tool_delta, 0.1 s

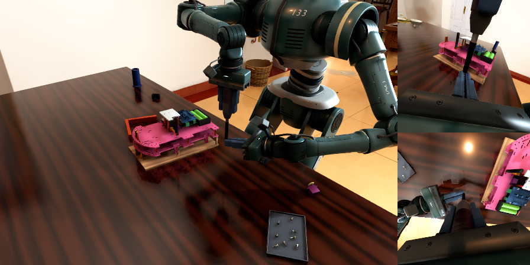R 88 414 844, 0 100 1, -85 0 53, 32. L 97 536 838, -83 22 51, 53 0 85, 2. Base. Camera 634, 0 51 86, 100 0 0

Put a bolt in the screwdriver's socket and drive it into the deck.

R499499501501500500469 L501499501500500500515 B500500500
